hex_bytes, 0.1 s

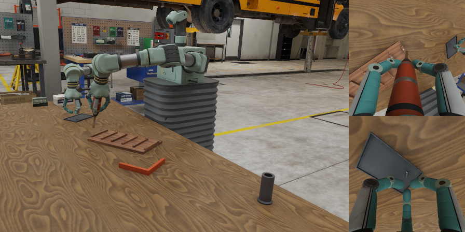R -554 459 1642, 0 100 0, -31 0 -95, 14, tips 0 -15 132, 14 8 133, -13 7 133. L -344 345 1316, -24 92 32, -86 -35 38, 25, tips 0 21 145, 18 -10 145, -17 -10 145. Base. Camera 502, 1 27 96, 100 -4 0

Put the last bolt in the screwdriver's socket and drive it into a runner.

7FE7FC87680780C876E64800800800800800800800800800800800800800800800EE1800800800800800800800800800800800800
